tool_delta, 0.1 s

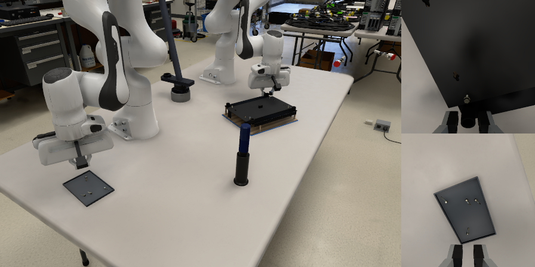R -361 520 700, 0 100 0, -89 0 -46, 13. L 320 550 1306, 0 100 0, -98 0 -21, 24. Camera 1375, 0 51 86, 100 1 0

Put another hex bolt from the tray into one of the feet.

R504499502499498498500 L500500496
